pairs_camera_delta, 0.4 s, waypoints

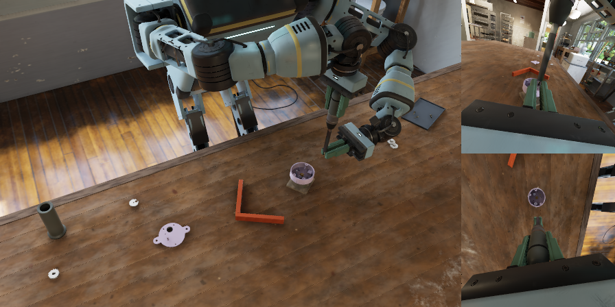R 269 -117 1099, 0 69 72, -59 -58 56, 30. L 278 -3 1221, -90 34 -28, -44 -65 62, 8. Base. Camera 1727, 1 -70 -72

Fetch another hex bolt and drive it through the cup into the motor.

R: position x=+0 y=+3 z=+2 rotation rx=-0.1 ry=+0.0 rz=+0.1 grip=-30 | L: position x=-1 y=-1 z=+0 rotation rx=-0.3 ry=-0.2 rz=+0.3 grip=+25
